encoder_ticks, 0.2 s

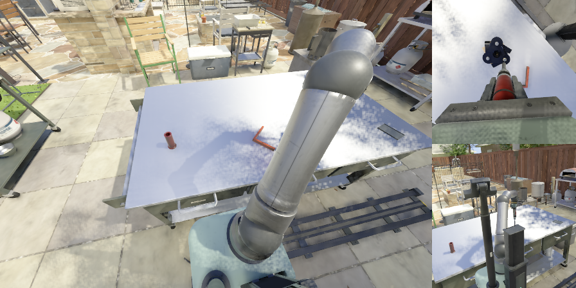R joints 38 29 -14 73 7 79 -95, 434 -421 258, 0 0 -100, -69 73 0, 34. Torso joints 408. Base. Head -13 52. Camera 6 132 653, 60 -14 -78, -23 -97 0
2481,2378,1886,2874,2128,2948,965,34,408,0,0,2048,1896,2636

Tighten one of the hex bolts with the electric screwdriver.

2480,2371,1887,2891,2127,2937,964,24,408,0,0,2048,1896,2636
